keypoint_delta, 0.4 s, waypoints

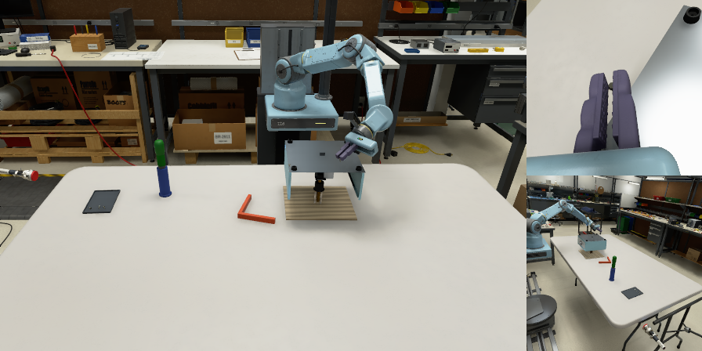R 248 556 1127, -70 41 -58, -63 0 77, 6. Base. Camera 811, 0 49 87, 100 -1 0

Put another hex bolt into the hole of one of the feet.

R500500500497501505504501496 B500570499
